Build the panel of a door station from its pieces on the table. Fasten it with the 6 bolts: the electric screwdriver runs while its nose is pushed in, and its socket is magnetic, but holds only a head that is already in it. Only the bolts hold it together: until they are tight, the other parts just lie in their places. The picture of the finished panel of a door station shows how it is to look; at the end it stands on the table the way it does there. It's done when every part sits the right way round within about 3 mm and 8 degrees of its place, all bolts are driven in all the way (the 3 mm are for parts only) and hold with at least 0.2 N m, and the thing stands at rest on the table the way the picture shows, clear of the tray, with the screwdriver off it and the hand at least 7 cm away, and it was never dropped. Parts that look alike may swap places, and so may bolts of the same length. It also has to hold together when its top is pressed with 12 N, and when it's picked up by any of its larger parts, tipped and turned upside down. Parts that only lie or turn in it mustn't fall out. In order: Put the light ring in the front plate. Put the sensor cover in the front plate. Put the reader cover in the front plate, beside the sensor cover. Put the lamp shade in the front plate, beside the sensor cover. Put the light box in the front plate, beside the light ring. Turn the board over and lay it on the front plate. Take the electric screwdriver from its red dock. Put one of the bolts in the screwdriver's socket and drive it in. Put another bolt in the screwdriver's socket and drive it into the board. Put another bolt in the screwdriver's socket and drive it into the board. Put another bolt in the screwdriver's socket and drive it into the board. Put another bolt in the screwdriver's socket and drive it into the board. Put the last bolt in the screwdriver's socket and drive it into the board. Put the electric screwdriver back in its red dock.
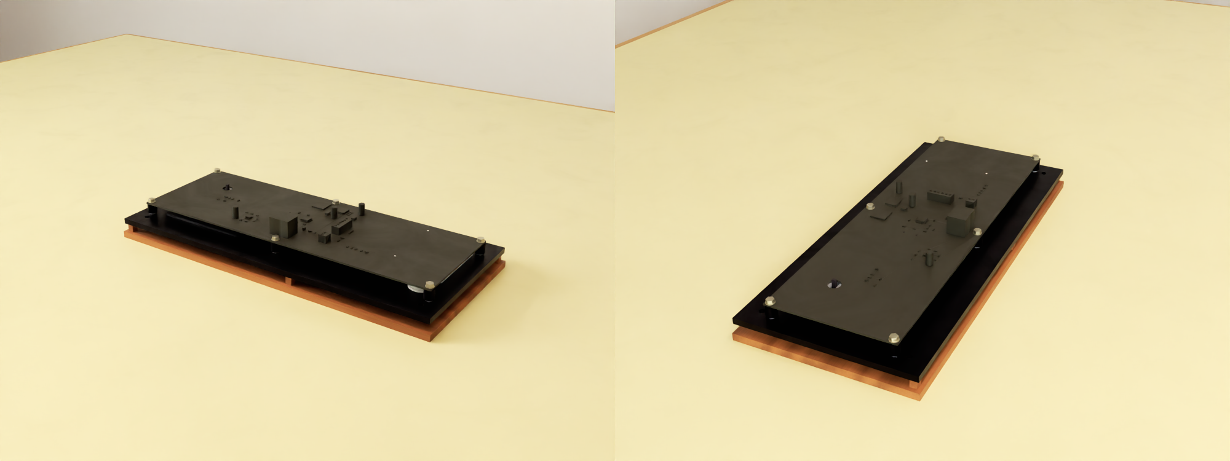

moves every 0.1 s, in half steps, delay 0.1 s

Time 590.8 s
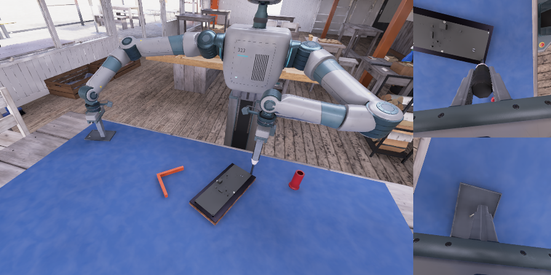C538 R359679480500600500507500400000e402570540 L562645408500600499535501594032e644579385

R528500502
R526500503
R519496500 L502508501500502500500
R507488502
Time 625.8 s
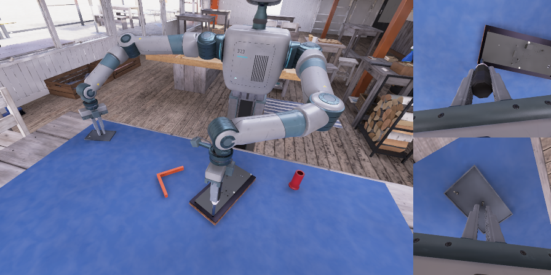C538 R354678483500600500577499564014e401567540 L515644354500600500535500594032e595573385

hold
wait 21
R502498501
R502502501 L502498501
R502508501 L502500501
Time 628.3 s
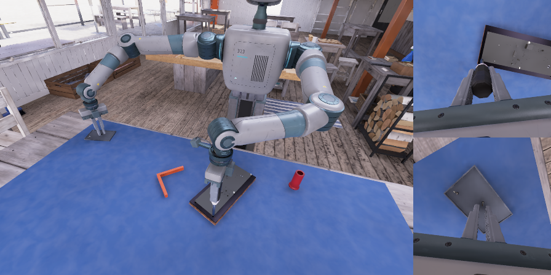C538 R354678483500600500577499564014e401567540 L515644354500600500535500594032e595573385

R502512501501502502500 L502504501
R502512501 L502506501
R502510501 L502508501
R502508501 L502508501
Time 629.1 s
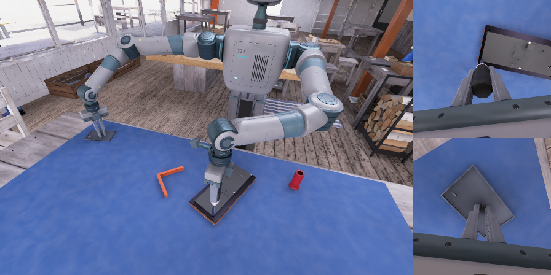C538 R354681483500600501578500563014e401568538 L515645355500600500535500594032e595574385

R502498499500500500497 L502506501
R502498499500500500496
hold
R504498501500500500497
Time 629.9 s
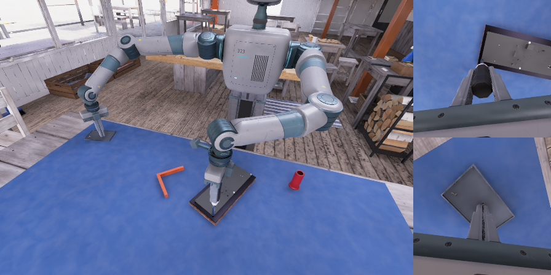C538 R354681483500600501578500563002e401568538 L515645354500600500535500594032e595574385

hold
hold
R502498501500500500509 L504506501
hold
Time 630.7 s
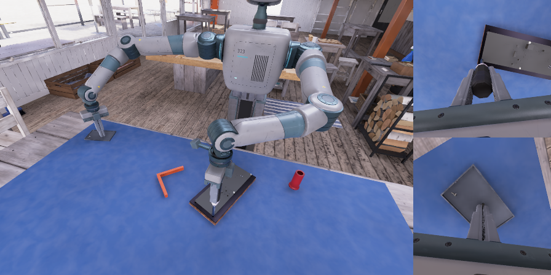C538 R354681483500600501578500563002e401568538 L515645354500600500535500594032e595574385

R502478499
R502474499
R502478499
hold
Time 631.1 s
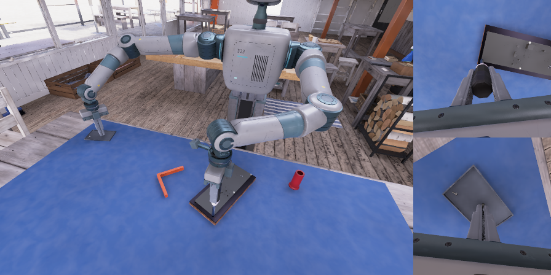C538 R354678483500600501578499563002e401567540 L515646354500600500535500594032e595574385

L502506501
hold
hold
hold
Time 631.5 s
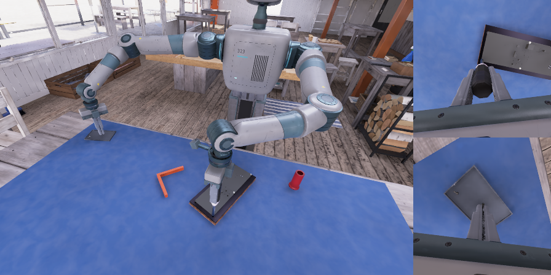C538 R354677483500600501578499563002e401567540 L515646354500600500534500594032e594574385

hold
L504506501
hold
hold
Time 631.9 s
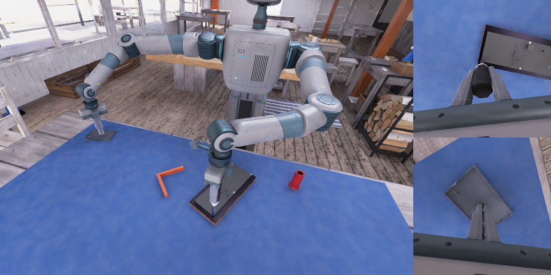C538 R354677483500600501578499563002e401567540 L515646354500600500535500594032e595574385

hold
hold
hold
L502500501500498500500
L502496501500496500500
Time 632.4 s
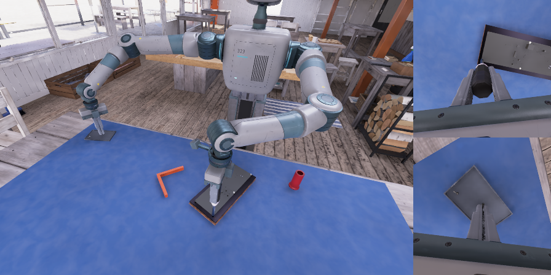C538 R354677483500600501578499563002e401567540 L515646354500600500535500594032e595574385

L502494501500492500500
L505494503498492501500
L505488503
L505484503500496500500
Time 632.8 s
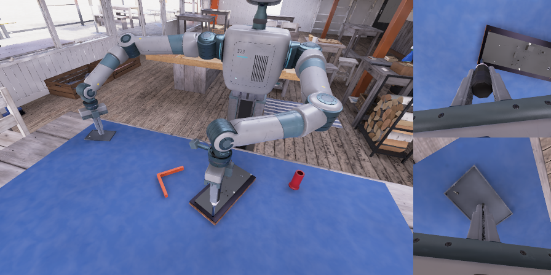C538 R354678483500600501578499563002e401567540 L515645354500600500531500595032e595574385

L502482501500498500500
hold
hold
L502496501
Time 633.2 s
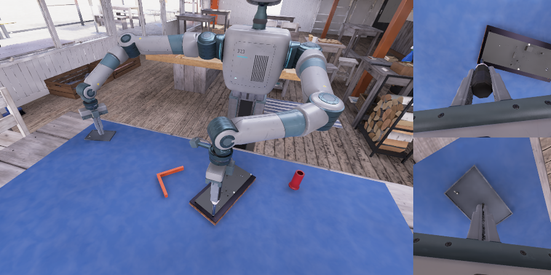C538 R354677483500600501578499563002e401567540 L515643354500600500530500595032e595573385

hold
hold
hold
hold
hold
hold
hold
R502496501
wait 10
R502494501 L503494503
R508480500498494499500 L503476503500502500500
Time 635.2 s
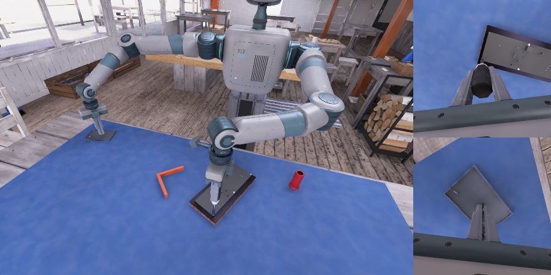C538 R354677483500600501578499563002e401567540 L515643354500600500530500595032e595573385

R517462495497488497500 L500454506500506500500
R542458481490468488500 L488438529500508500500
R567466465485446479500 L473434556500508500500
R590478452477426474500 L457446584
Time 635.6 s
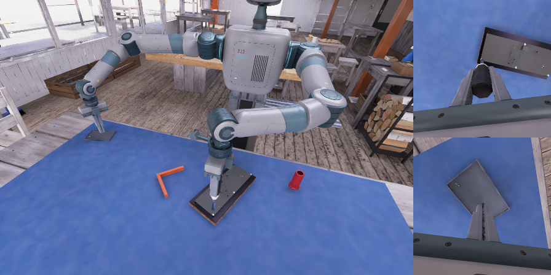C538 R360672480506600497566499575002e401565543 L513635358500600500534500594032e595568384

R602486444473416473500 L448458597
R610490441465414473500 L445470607
R612488441461414474500 L444474609
R612486441455414476500 L446476611
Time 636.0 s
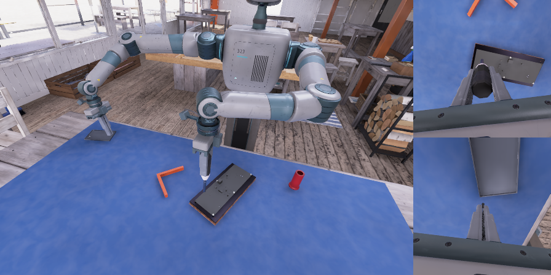C538 R377670470526596487522508597002e401565542 L503630376500600499535500594032e588566386

R612486443450414480500 L446476611
R612486441444418482500 L446476609
R612488441441420485500 L446476609
R610486441437424486500 L450476603
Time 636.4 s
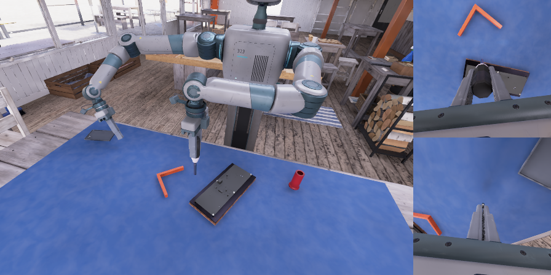C538 R396668459546586476476538589002e401567540 L494626394500600500535500594032e578564390

R608486444434426489500e496520468 L457478593
R610484443430430490500 L466480573
R610484441425434494500 L474484558
R608484442421438495500 L483488539
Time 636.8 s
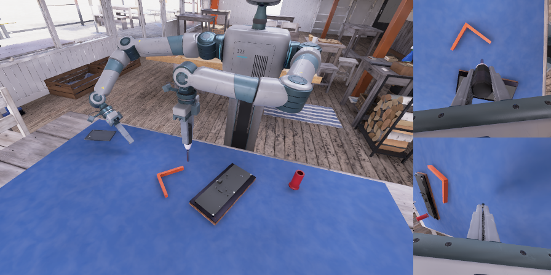C538 R415666449563571468448569550002e401570536 L486623408500600500535500594032e570563394

R608484442419442496500 L491492526
R606484444416446499500
R606484444414450499500
R604482445410454500500
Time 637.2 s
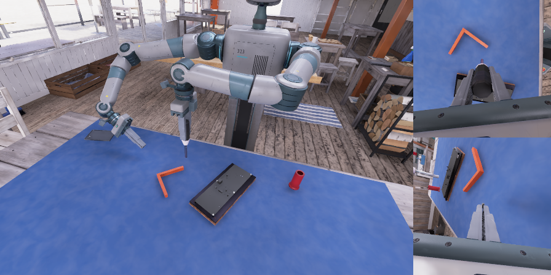C538 R433664439576552461442581493002e401577530 L485623411500600500535500594032e568563395

R605482447408460501500
R604482445405466504500
R604482445403470505500
R603482446403476505500e523576458
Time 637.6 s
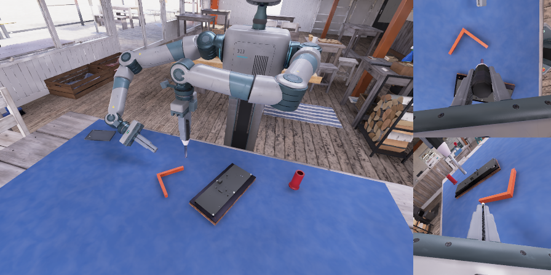C538 R450662429585530457448560440002e404588525 L485623411500600500535500594032e568563395

R601482448405480504500
R594482450414488506500
R586484455424492504500
R580488461440496504500
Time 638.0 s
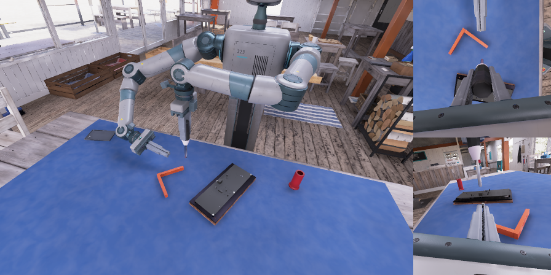C538 R467659420589508455454519413002e408601518 L485623411500600500535500594032e568563395

R573492465457498503500
R567494467473500502500
R560494469
R549496477494500502500
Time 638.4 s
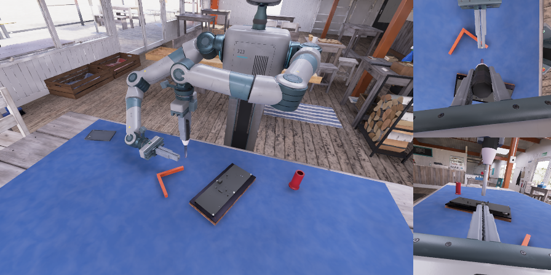C538 R478658414589500455455501411002e412609514 L485623411500600500535500594032e568563395

R536496483
R522498491
hold
hold
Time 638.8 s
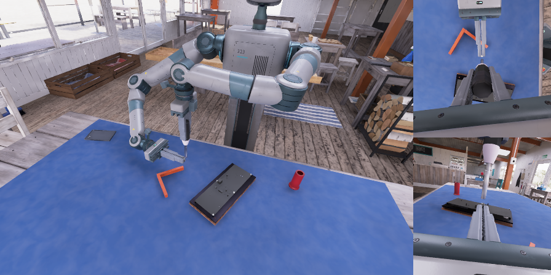C538 R483658411589500455455500411002e413611513 L485623411500600500535500594032e568563395

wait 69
R504496501
R510494499
R517494495
R521494494
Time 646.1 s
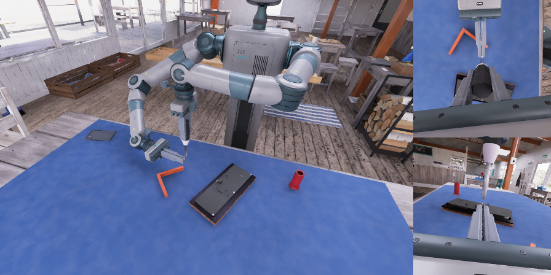C538 R483658411589500455455500411002e414611512 L485623411500600500535500594032e568563395

R519494494
R513490496500502500500
R510486499e498494494
R504484501
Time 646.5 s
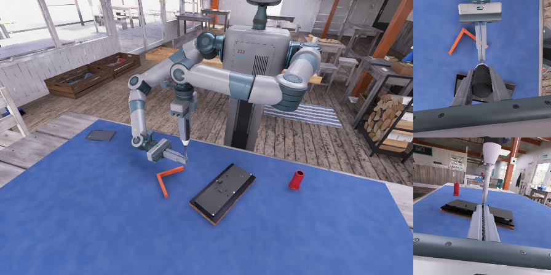C538 R486657410589500455455500411002e414611512 L485623411500600500535500594032e568563395

R502484501
R502486501
R502488501498500499509
L502498501
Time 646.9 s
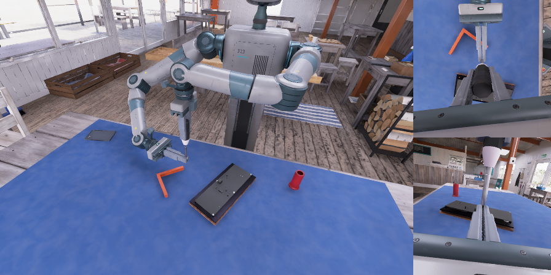C538 R486655410589501454454500411003e413610512 L485622411500600500535500594032e568562395

R501496504
R501502504
R499504504
R499504502
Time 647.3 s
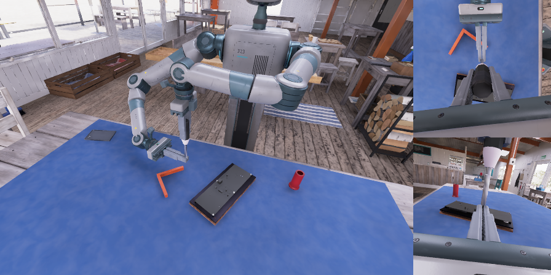C538 R486655410589500454454500411003e413610512 L485622411500600500535500594032e568562395

R497500503
R499496502
R501492502
R502488501
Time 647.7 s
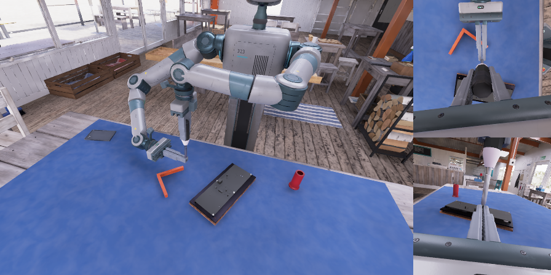C538 R485656410589499454454500411003e413610513 L485623411500600500535500594032e568562395

R502488501
R502488501500498500500
R502488501
hold
